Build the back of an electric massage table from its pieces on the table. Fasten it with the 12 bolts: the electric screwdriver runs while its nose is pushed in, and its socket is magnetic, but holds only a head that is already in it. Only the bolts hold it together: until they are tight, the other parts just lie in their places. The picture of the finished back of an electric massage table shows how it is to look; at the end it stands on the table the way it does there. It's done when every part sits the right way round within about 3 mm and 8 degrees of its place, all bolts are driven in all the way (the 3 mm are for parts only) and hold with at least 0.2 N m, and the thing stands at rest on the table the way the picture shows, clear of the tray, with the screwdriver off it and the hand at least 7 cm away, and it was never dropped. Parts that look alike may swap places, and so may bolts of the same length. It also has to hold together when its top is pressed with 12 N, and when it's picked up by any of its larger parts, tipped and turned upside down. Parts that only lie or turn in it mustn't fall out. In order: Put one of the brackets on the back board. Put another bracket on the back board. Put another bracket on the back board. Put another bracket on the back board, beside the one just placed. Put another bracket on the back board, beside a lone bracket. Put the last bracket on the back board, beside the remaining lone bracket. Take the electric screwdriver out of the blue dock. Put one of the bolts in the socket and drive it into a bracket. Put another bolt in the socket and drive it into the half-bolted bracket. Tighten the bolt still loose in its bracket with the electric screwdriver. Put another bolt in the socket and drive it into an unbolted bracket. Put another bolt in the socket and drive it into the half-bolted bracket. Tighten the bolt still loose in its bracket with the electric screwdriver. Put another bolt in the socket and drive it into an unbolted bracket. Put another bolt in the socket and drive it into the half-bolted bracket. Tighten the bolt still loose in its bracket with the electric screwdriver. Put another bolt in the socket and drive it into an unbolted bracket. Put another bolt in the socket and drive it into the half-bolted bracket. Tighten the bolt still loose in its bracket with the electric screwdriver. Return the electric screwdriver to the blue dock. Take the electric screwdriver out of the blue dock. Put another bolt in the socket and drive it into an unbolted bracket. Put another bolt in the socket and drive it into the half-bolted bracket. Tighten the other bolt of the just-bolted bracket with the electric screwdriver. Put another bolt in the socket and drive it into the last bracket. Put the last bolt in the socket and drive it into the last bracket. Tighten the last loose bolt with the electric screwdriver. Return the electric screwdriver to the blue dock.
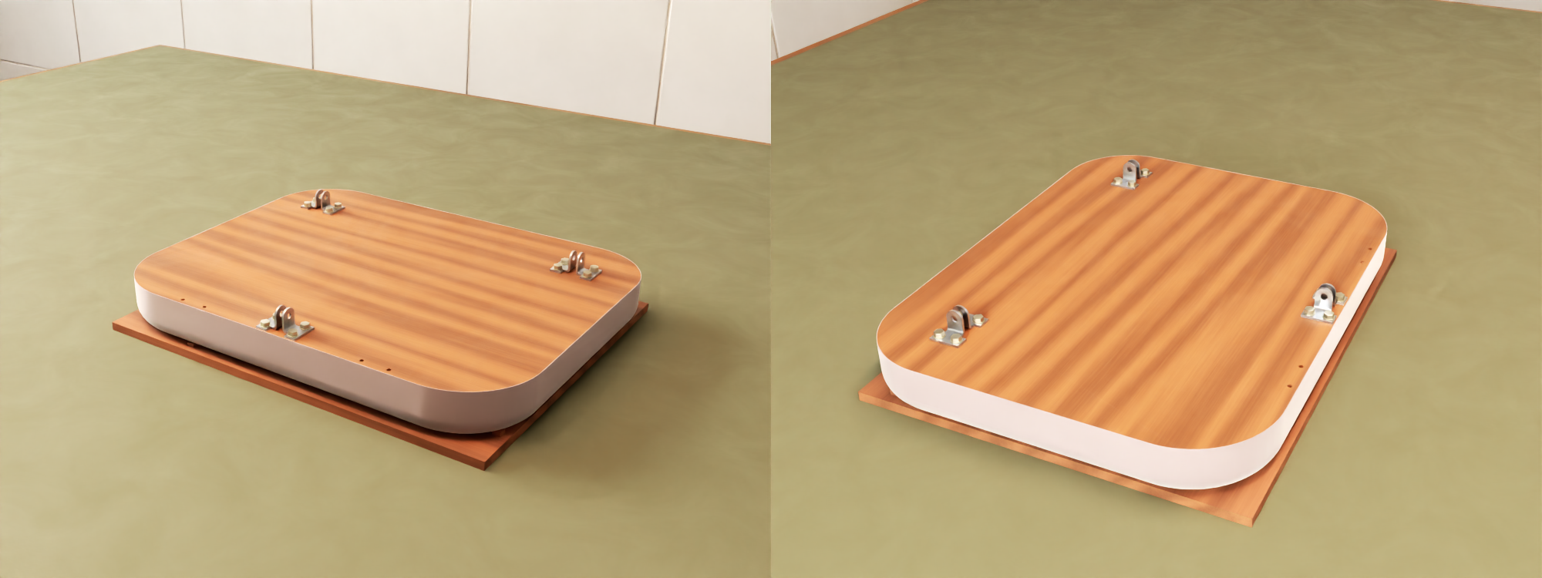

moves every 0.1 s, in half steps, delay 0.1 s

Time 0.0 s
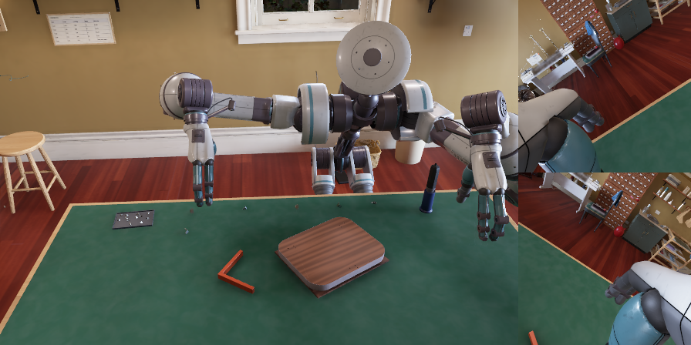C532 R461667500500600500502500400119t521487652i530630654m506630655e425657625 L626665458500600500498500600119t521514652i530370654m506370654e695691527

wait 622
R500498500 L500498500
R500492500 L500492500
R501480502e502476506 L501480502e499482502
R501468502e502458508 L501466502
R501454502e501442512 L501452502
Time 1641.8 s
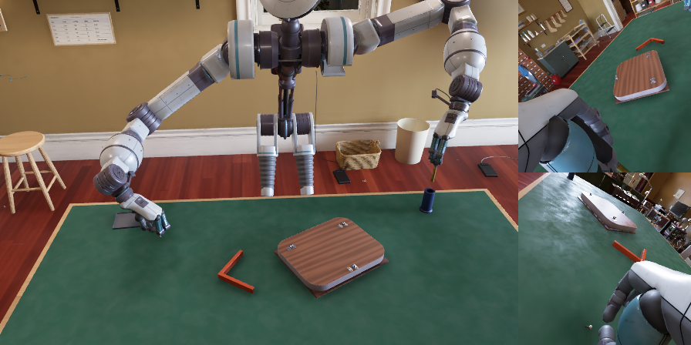C532 R402752551503600502592498460001t524543633i527574635m509554593e376694667 L657700586498600496555504584023t521462653i533419654m509419654e695596707

R506510507512496499500
R508516508514494496500
R509520510516494498500
R508520508518494497500
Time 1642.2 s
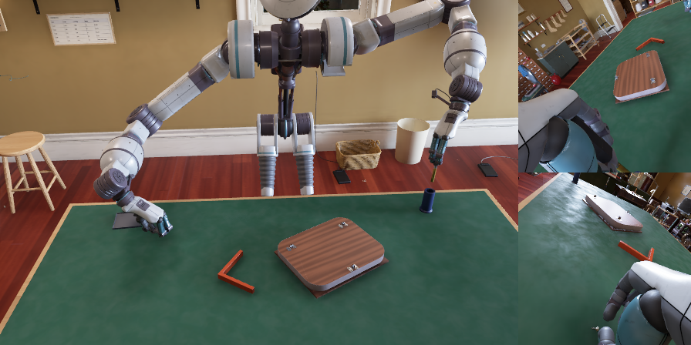C532 R403754553505599510593499462002t524542633i527574635m509554593e377695664 L657700586498600497555504584023t521462653i533419654m509419654e695596707

R508522506518496497500
R507520504514496498500
R503518503508496500500
R501512502504498501500
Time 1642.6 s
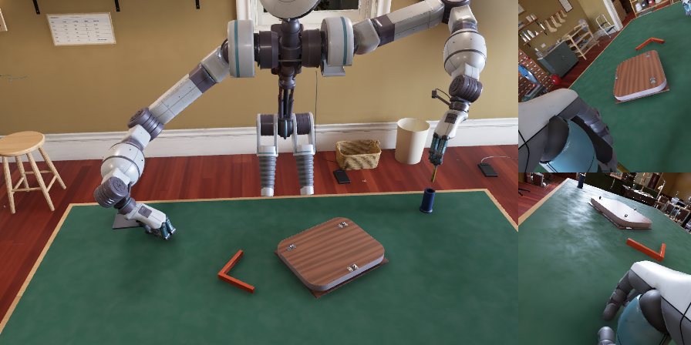C532 R405759554506598521594502466002t524542633i527574635m509554593e380697658 L657700586498600497555504584023t521462653i533419654m509419654e695596707

R501508502t500501500
Rt500505500i500497500
R500502500t500506500i500496500 Li499513496
R500502500i500496500
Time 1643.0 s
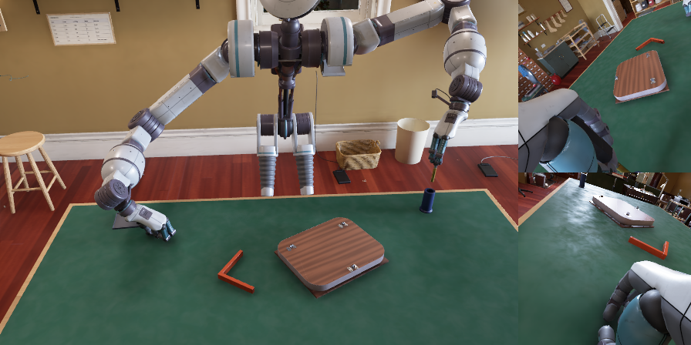C532 R405760555505597522594503466000t524545633i527573635m509554593e380697658 L657700586498600496555504584023t521462653i533419654m509419654e695596707

Rt500503500i501495500
Rt500503500i501495500
Rt500503500i501495500
Rt500499500i499500500
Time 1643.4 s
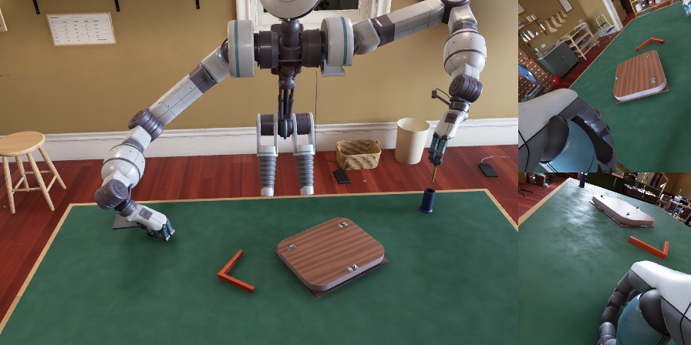C532 R405760555505597522594503466000t524549633i528567635m509554593e380697658 L657700586498600496555504584023t521462653i534419654m509419654e695596707

Rt500500499i500499499m500500499
Rt500501498i500499498m500500496
Rt500503499i500497499
Rm500500496
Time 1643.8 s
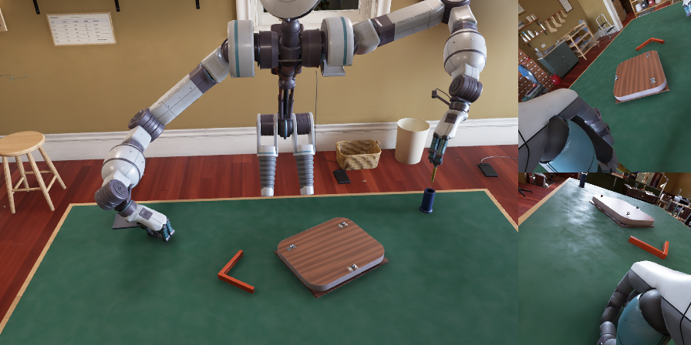C532 R405760555505597522594503466000t524549632i528566634m509554590e380697658 L657700586498600497555504584023t521462653i534419654m509419654e695596707

Rm500500496
Rm500500496
Rt501503499m500500496
R500498500
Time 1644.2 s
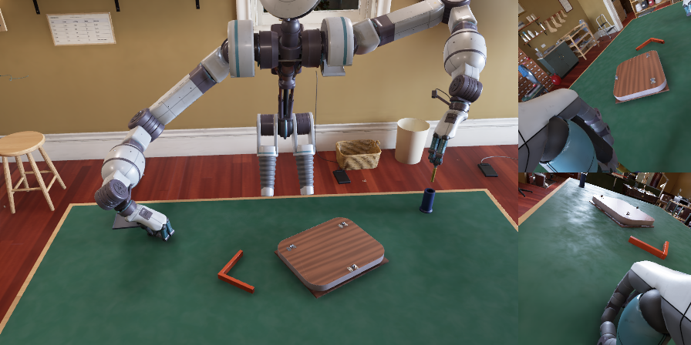C532 R405760555505597522594503466000t524550633i528566635m509554585e380697658 L657700586498600496555504584023t521462653i534419654m509419654e695596707

R500494500
R498490501i501497499
R498488501
R500486500 Lt503474491
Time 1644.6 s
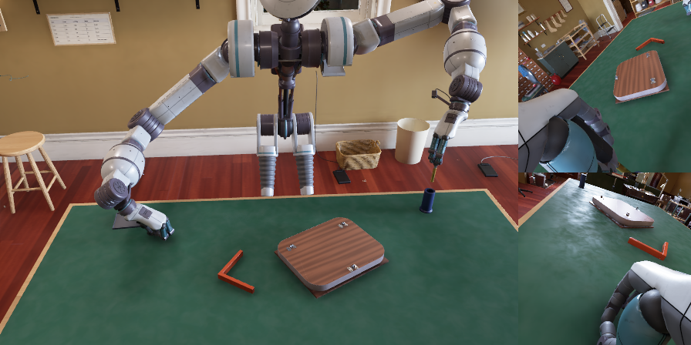C532 R405758555505597522594503466000t524550633i528565635m509554584e380697658 L657700586498600497555504584023t521462653i534419654m509419654e695596707

R500488500
R500492500
hold
Li497513496
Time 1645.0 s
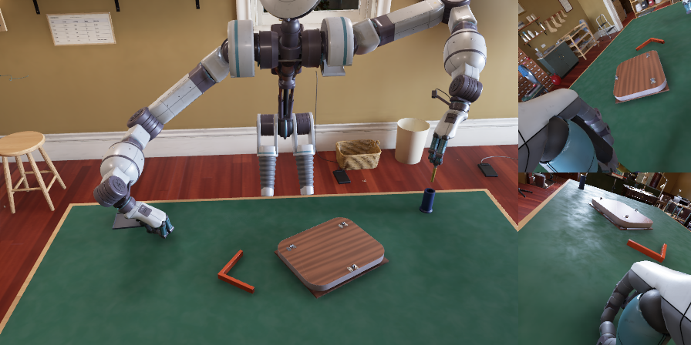C532 R405756555505597522594503466000t524550633i528565635m509554584e379696658 L657700586498600496555504584023t522462653i534419654m509419654e695596707

hold
hold
Re522530498
hold
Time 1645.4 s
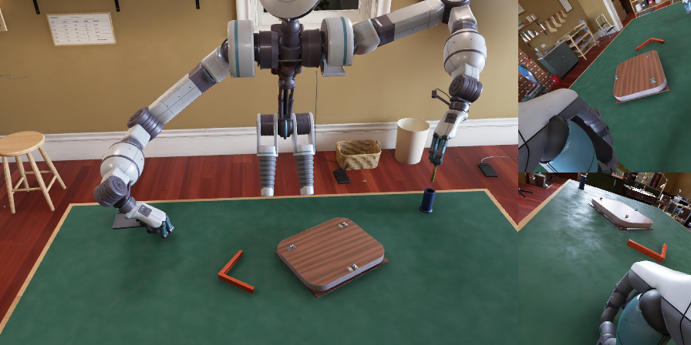C532 R405756555505597522594503466000t524550633i528565635m509554584e380698658 L657700586498600496555504584023t522462653i533419654m509419654e695596707

hold
hold
hold
R500500500
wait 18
Lt502474491
hold
hold
hold
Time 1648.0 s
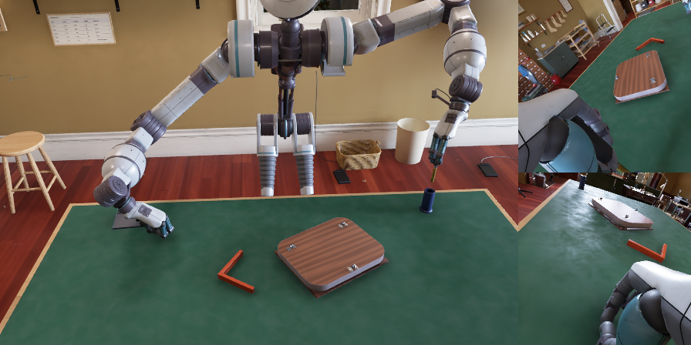C532 R405756555505597522594503466000t524550633i528565635m509554584e382700658 L657700586498600496555504584023t521462653i533419654m509419654e695596707

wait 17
R502496499
R508490498497502505500
R515478496495504512500 L495494497
R528462495491504519500 L486490495500502500500
R539446491486506525500 L471484491500504500500
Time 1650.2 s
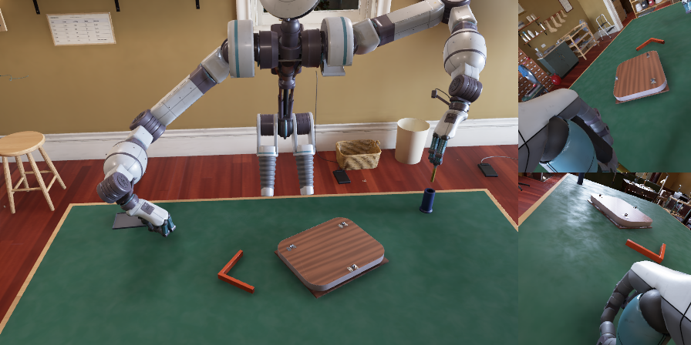C532 R407753554500598520593507464000t524550633i528565635m509554584e381699659 L656700586498600497555504584023t521462653i533419654m509419654e695596707

R549434489481508528500 L452478484500506500500
R555424487475508530500 L433472475500506500500
R556418487472508528500 L417468469500508500500
R559420488470506525500 L408466465500510500500
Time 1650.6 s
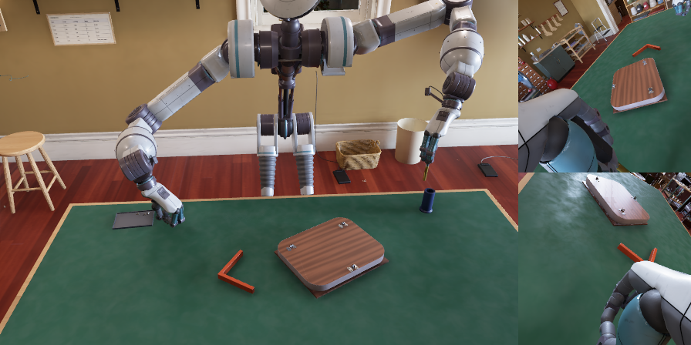C532 R417737550478597504587522457000t524550633i528565635m509554584e376693663 L643695581498600497559504581023t521462653i533419654m509419654e696597701

R556424487467506524500 L405468464500510500500
R557430489466506520500 L403470464501508502500
R556436487464506518500 L403472464499508502500
R555444489463504516500i500498499 L403472464498510501500
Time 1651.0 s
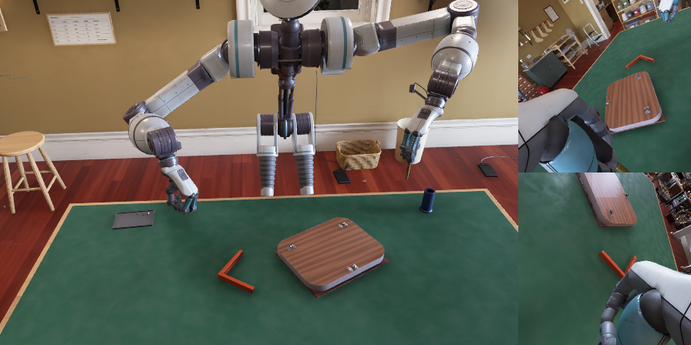C532 R428722547462591483581524447000t524550633i528565635m509554584e375691663 L623689574498600498564503577023t521462653i533419654m509419654e700611689

R553456488462504514500 L405472464498510501500
R551468488461502511500 L405472462500510500500
R553480488459502509500 L403474462500510500500
R551488488459502509500 L401476463500510500500
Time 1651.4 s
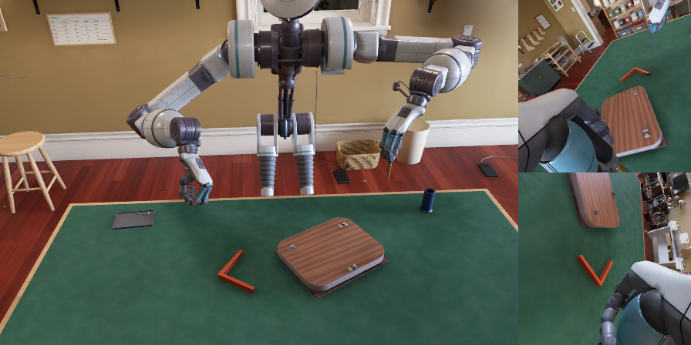C532 R439714543454580461578516440000t524550633i528565635m509554584e378697664 L604684567497600498569503572023t521462653i533419654m509419654e699644670

R551498490459502509500t501504499 L401474463500510500500
R549504489459500509500 L401474465500510500500
R549512489458500507500 L401476465500510500500
R547514489458500507500t501503498 L401476465498508501500
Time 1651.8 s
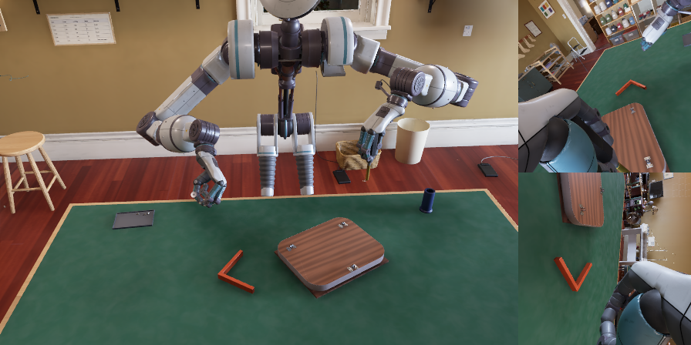C532 R448714540449565444577504436000t524550633i528565635m509554584e384706668 L587680560497600498573503568023t521462653i533419654m509419654e691663650

R549516489458498507500i500497498 L401476465498508501500
R551516488458498507500 L403476464498510501500
R550518486458498507500 L403476464500510500500
R550516486458498507500 L403476464500510500500
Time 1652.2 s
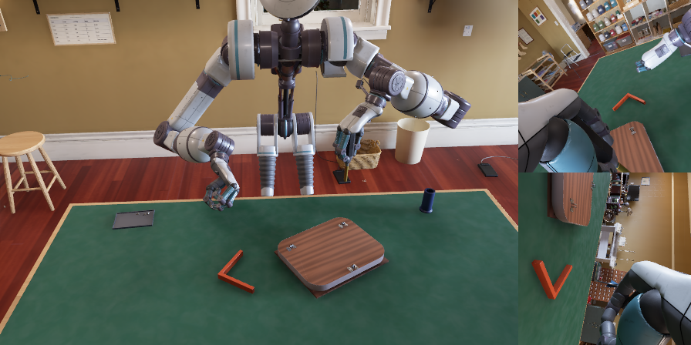C532 R458715537447545428577489437000t525550633i528565635m509554583e398721677 L567675553497600498577504563023t521462653i533419654m509419654e676673626

R546514487462498506500 L401478463500510500500
R541512489468498505500 L403478462498510501500
R531512492474498505500 L403478464498508501500
R519510495482498503500 L403478464498508501500
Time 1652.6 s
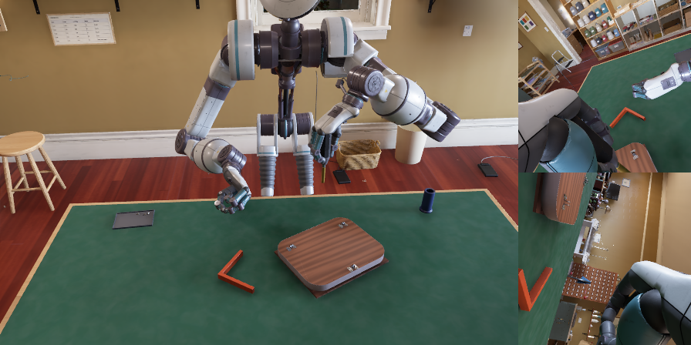C532 R467716533446523419578476442000t525550633i528565635m509554583e422736688 L544671544497600499582503557023t521462653i533419654m509419654e655675602

R510508497490498503500 L401480465498510501500
R503504497494500502500 L401482465498510501500
R501502498498500501500 L401484465498510501500
L408486467498508501500
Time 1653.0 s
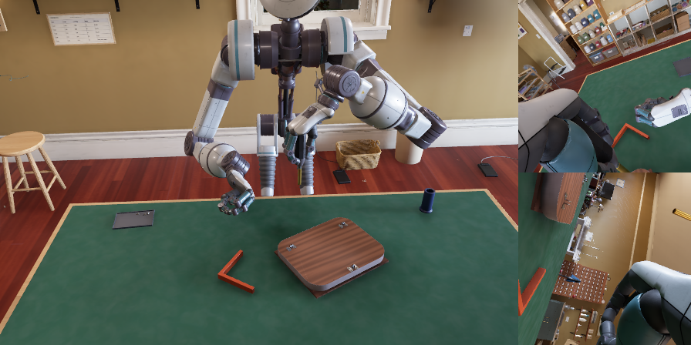C532 R469717533446518418578474443000t525550633i528565635m509554583e427739691 L524667537498600499586503551023t521462653i533419654m509419654e636673588

L417490471498508501500
L435494476
L456498483498504501500
R501500502 L476500490
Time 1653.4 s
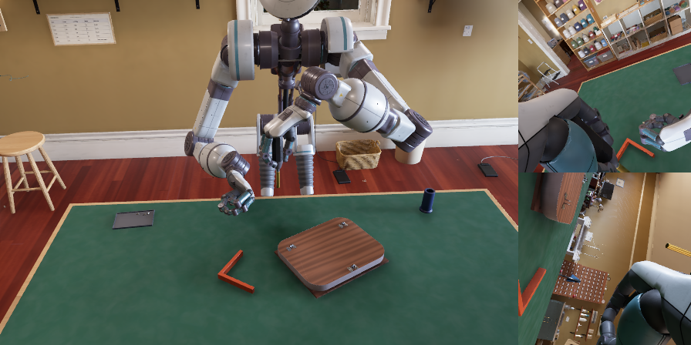C532 R469717533446518418578474443000t525550633i528565635m509554583e427739690 L510666532498600499588502548023t521462653i533419654m509419654e623671581

L491500496
Li499513496
hold
hold
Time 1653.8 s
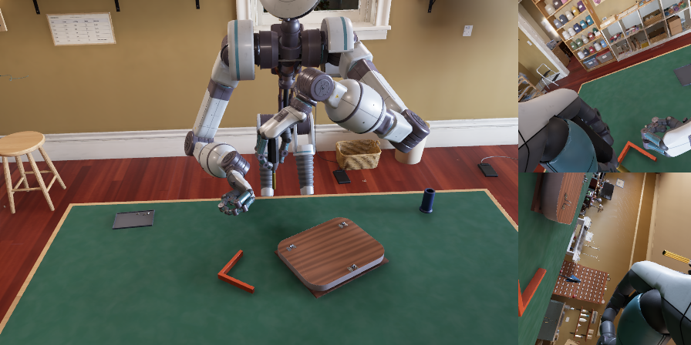C532 R469717533446518418578474443000t525550633i528565635m509554583e427738691 L508667531498600498588503547023t521462653i534419654m509419654e622671581

hold
hold
hold
hold
hold
Lt503474491
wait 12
Li497513496
hold
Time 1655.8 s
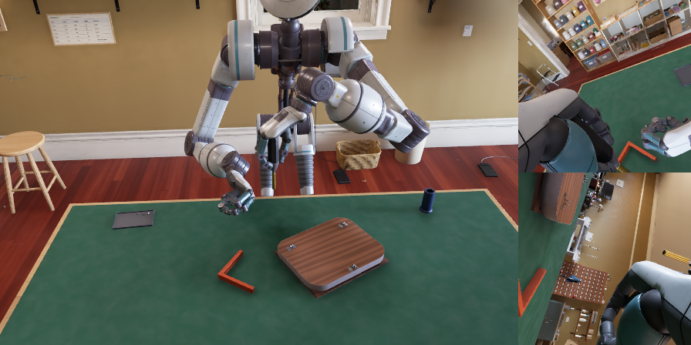C532 R469717533446518418578474443000t525550633i528565635m509554583e427738691 L508667531498600498588503548023t522462653i534419654m509419654e622671581

hold
hold
L496496501
L490490501
L478484502
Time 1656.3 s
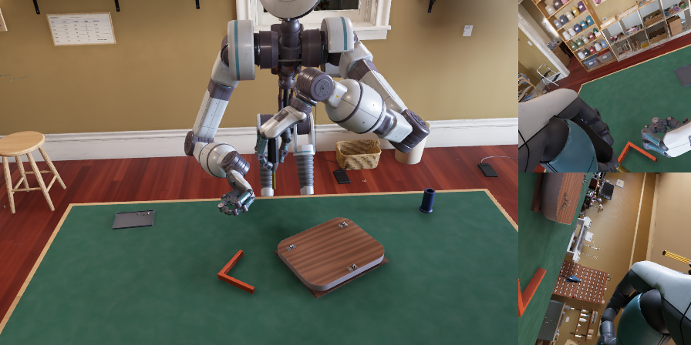C532 R469717533446518418578474443000t525550633i528565635m509554583e427739691 L508666531498600498588503548023t522462653i534419654m509419654e622671580

L457480503
L437480505
L418484504
L406496505
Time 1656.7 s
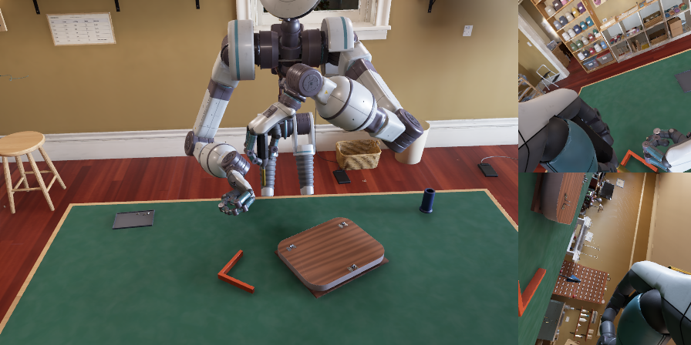C532 R469717533446518418578474443000t525550633i528565635m509554583e427739691 L496663532498600499588503548023t522462653i534419654m509419654e612668576

Rt500503498 L402514504
L408532505
Ri500498499 L421550505499500502500
L435562505
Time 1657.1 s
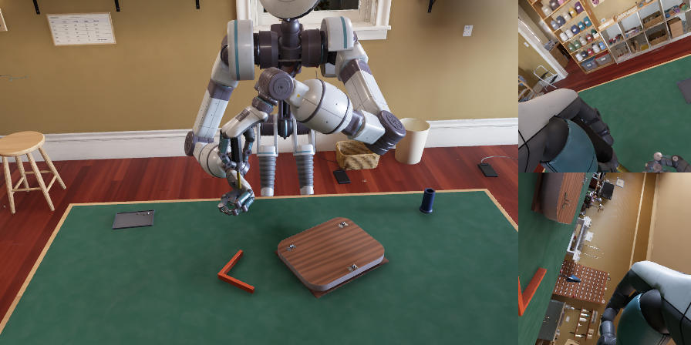C532 R469717533446518418578474443000t525550633i528565635m509554583e427739691 L479667533498600499588502547023t522462653i534419654m509419654e600668573

L454568504
L469566502
L486550502
L494532502
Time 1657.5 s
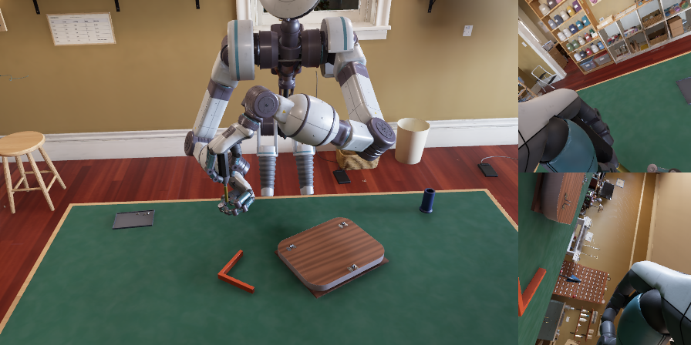C532 R469717533446518418578474443000t525550633i528565635m509554583e427739691 L470681533498600499588503547023t522462653i534419654m509419654e593675575

hold
hold
L501498502
hold
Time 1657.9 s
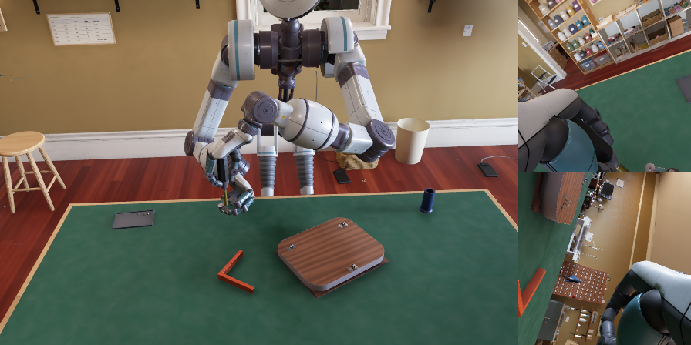C532 R469717533446518418578474443000t525550633i528565635m509554583e427738691 L470683533497600498588503547023t522462653i534419654m509419654e593678576

hold
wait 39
L500500500500506500500
L500504500500512500500
L502510499500520500500
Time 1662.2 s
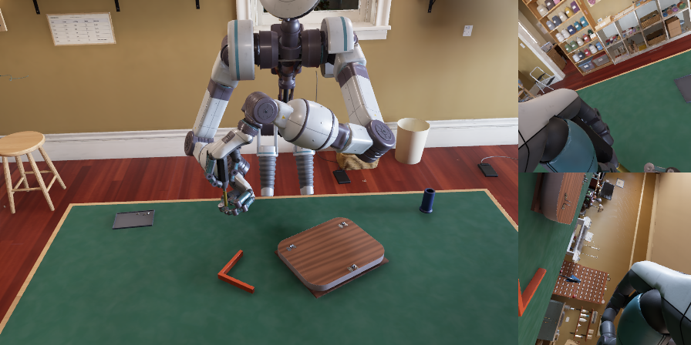C532 R469717533446518418578474443000t525550633i528565635m509554583e427738691 L470684534497600498590503544023t522462653i534419654m509419654e593678576

L502516501500528500500
L502516501500526500500
R500498500 L500512500500518500500
L500506500
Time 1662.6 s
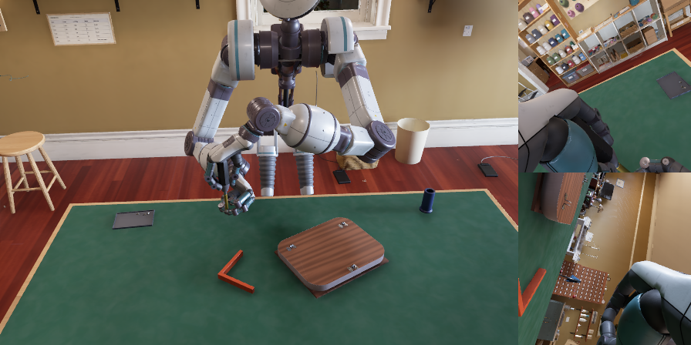C532 R469717533446518418578474443000t525550633i528565635m509554583e427738691 L470687534497600499595503530023t522462653i534419654m509419654e594679577

L500502500
L500502500
hold
L500500500500498500500
